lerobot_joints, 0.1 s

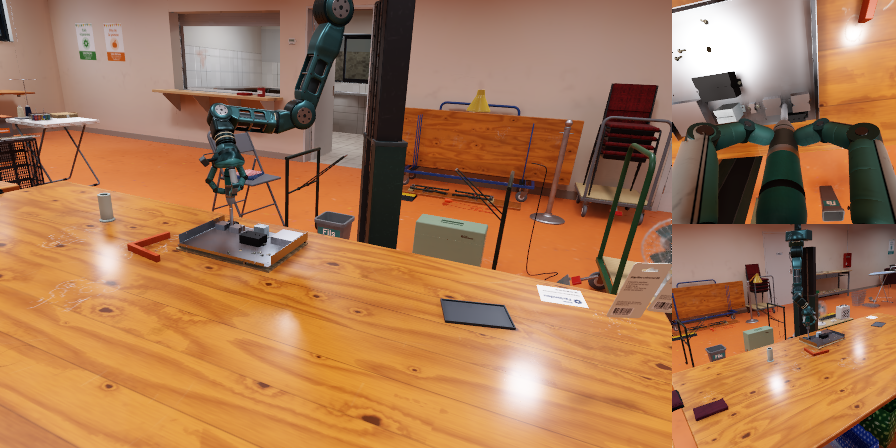R joints -21 13 83 42 -96 94, 397 200 128, -3 1 -100, 36 -93 -2, 24, tips 0 -21 135, 18 10 134, -17 10 133. Torso joints 815. Base. Camera 231 1474 494, -12 -93 -34, -99 11 5
{"j1.pos": -20.6, "j2.pos": 12.9, "j3.pos": 83.1, "j4.pos": 41.6, "j5.pos": -96.1, "j6.pos": 94.4, "grip.pos": 16, "thumb_x.pos": 0.0, "thumb_y.pos": -20.9, "thumb_z.pos": 134.6, "index_x.pos": 17.9, "index_y.pos": 10.3, "index_z.pos": 133.6, "middle_x.pos": -17.0, "middle_y.pos": 9.8, "middle_z.pos": 133.4, "t1.pos": 815.5, "forward.pos": 0.0, "left.pos": 0.0, "turn_left.pos": 0.0}

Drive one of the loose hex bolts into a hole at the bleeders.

{"j1.pos": -20.8, "j2.pos": 12.8, "j3.pos": 83.4, "j4.pos": 41.7, "j5.pos": -96.2, "j6.pos": 94.6, "grip.pos": 6, "thumb_x.pos": 0.5, "thumb_y.pos": -8.0, "thumb_z.pos": 125.2, "index_x.pos": 3.9, "index_y.pos": -6.7, "index_z.pos": 119.7, "middle_x.pos": -7.9, "middle_y.pos": 6.8, "middle_z.pos": 127.7, "t1.pos": 815.6, "forward.pos": 0.2, "left.pos": 0.0, "turn_left.pos": 0.0}
